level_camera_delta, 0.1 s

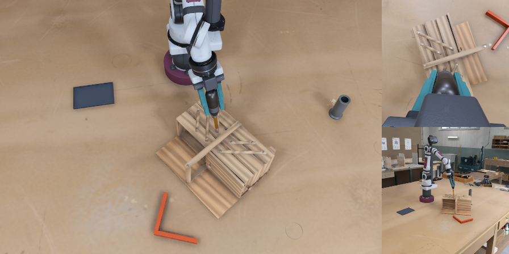R 54 839 537, 20 95 -24, -94 12 -32, 33. Camera 1090, -1 87 49, 100 1 0

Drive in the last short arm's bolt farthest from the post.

R501503501500500500467
